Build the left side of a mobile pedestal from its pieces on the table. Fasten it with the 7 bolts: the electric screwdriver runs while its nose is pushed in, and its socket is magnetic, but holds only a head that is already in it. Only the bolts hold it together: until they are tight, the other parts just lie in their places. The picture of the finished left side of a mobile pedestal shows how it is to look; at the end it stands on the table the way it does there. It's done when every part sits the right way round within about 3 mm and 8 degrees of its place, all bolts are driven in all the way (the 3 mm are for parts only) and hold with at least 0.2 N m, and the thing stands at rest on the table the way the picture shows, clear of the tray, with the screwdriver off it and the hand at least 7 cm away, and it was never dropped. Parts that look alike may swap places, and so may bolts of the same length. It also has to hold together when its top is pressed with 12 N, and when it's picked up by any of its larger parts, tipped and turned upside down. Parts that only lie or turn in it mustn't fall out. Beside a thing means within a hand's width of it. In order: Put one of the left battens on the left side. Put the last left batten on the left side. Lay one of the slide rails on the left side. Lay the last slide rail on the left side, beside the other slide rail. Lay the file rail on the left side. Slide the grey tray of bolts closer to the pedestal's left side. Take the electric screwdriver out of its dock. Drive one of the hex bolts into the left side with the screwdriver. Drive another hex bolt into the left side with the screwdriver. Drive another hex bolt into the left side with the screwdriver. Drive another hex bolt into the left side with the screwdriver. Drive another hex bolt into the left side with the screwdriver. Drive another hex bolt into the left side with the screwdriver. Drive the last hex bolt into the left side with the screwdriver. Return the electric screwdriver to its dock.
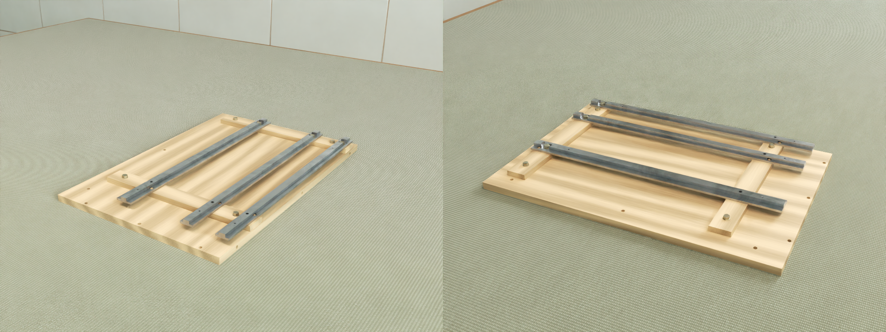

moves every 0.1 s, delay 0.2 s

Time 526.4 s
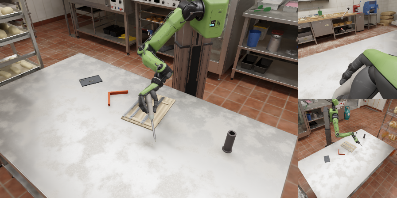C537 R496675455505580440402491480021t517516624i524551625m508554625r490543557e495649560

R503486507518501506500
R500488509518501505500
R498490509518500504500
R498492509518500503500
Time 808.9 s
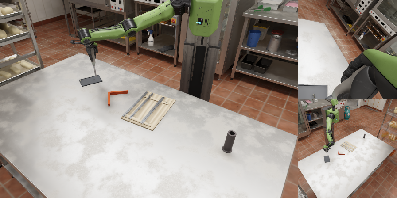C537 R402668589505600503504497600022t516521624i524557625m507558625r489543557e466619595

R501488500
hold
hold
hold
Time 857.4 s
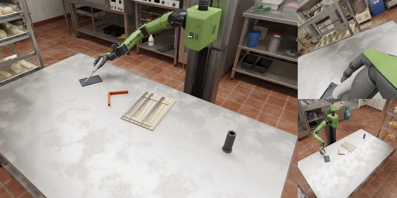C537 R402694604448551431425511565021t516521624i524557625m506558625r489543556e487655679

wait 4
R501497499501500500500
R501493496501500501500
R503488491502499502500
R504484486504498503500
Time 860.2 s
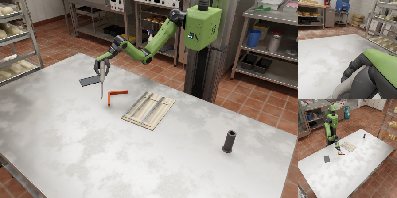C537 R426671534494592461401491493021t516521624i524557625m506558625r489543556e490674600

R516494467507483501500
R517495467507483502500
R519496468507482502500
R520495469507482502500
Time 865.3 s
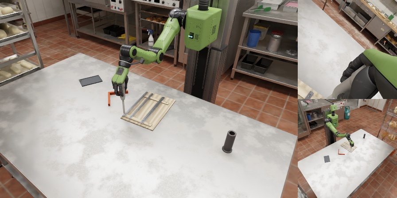C537 R460672487497600499456498410021t516521624i525557625m506558625r489543556e506655565

R501500501
R502500501
R501500501
hold
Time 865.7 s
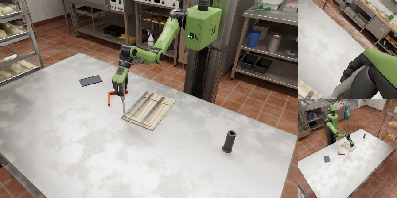C537 R460673488497600499456498410021t516522624i525557625m506558625r489543556e506656566

hold
R500498500m499492496
R500499499
R500499498
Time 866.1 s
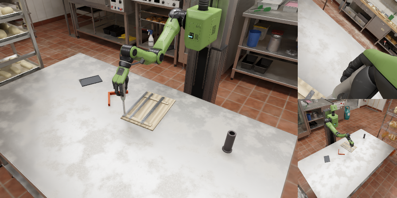C537 R460673488497600499456498410021t516522624i525557625m506558625r489543556e506656566

Rm500493497
R500498499i497491496
hold
hold
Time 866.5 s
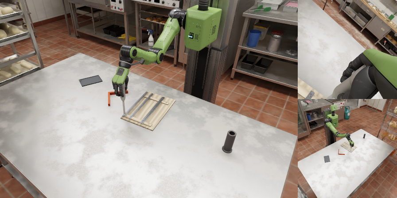C537 R460673487497600499456498410021t516522624i525557625m506558625r489543556e506656565

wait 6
R500500500
hold
R501501501
R501500500
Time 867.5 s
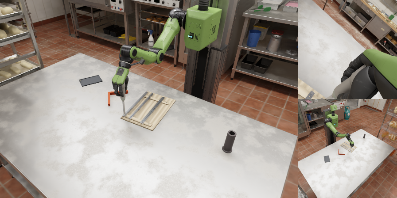C537 R460673487497600499456498410021t516521624i524557625m506558625r489543556e506656565

hold
R501498499
hold
hold
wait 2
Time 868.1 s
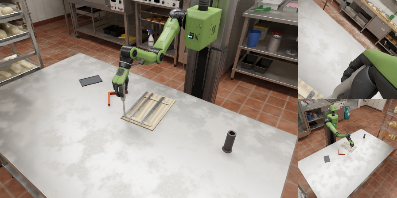C537 R460674487497600499457498410021t516521624i524557625m506558625r489543556e506656565

hold
hold
hold
Rt500519496
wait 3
R501499500
R501500500t501519495
R500501500
R500502501
hold
R501502500
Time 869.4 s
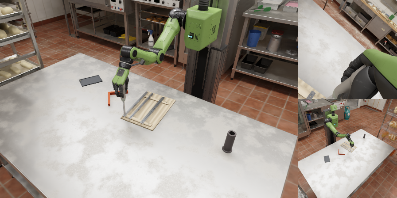C537 R460674487497600499457498410021t516521624i524557625m506558625r489543556e507656565

hold
R500503500
R500503500
hold
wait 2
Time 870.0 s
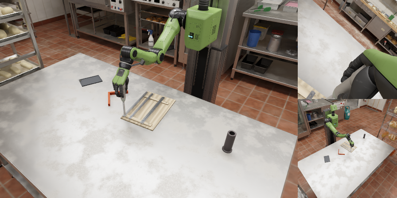C537 R461674487497600499457498410021t516521624i524557625m506558625r489543556e507656565

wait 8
Rt500515497i499494498m500494498
R500504500t500512497i499495498m500496498
R500505500t500510498
R501506501t500509499i499496499m500497499
R501507501t500509499
R500508500t499508499i499497499
R500509500
R500509500t500507499
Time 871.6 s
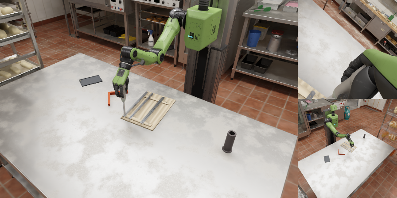C537 R461675487497600499457497410022t516521624i524557625m506558626r489543556e507657566

R500509500m500498499
hold
Rr501499500
R499509500
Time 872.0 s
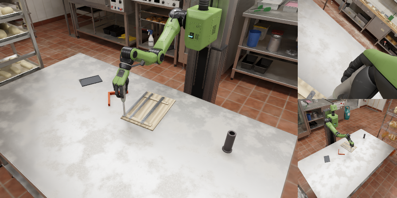C537 R460675487496600499457497410022t515520624i523557625m506558625r489543556e507657566

Rr501499501
R500509500i500498499r500500501
Rt499507499
R501510500
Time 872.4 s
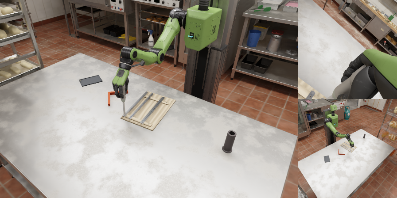C537 R460675487496600499456497410023t516520624i523557625m506558625r490543556e507657566

hold
hold
R501510499
Rt500507499
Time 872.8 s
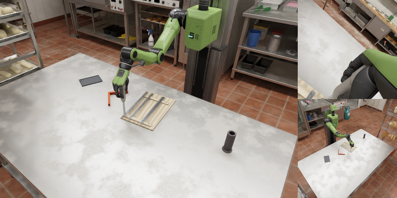C537 R460675487496600499457497410023t515520624i524558625m506558625r489543556e507657566

hold
R501510500
hold
R500510501
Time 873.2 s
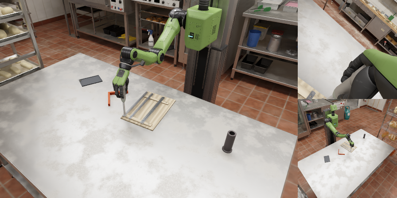C537 R460675487496600499457497410023t515520624i524557624m506558625r489543556e507657566

hold
hold
hold
R501511499
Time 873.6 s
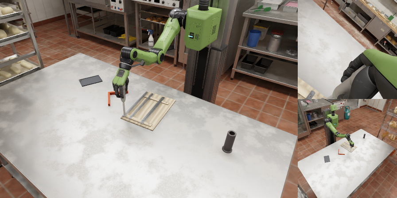C537 R460675487496600499457497410023t516520624i524558624m506558625r489543556e507657566

hold
hold
hold
hold
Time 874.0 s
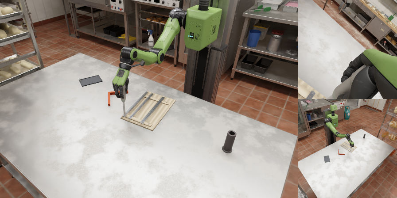C537 R460675487496600499457497410023t515520624i524557624m506558625r489543556e507657566

R501512500
hold
Ri499498500
R501513500
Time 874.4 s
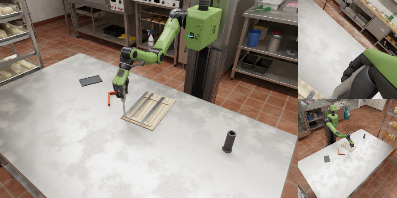C537 R460675487496600498457497410023t515520624i524557624m506558625r489543556e507657566

hold
R500513500
hold
R500514499
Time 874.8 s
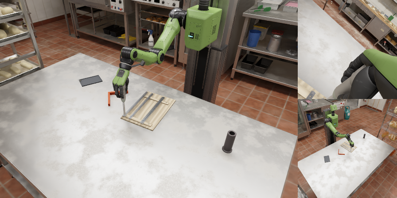C537 R460675487496600498457497410023t515520624i523557625m506558625r489543556e507657566

hold
hold
hold
hold
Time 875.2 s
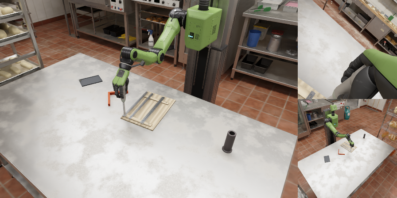C537 R460675486496600498457497410023t515520624i523557625m506558625r489543556e507657566

hold
hold
R501514501
hold
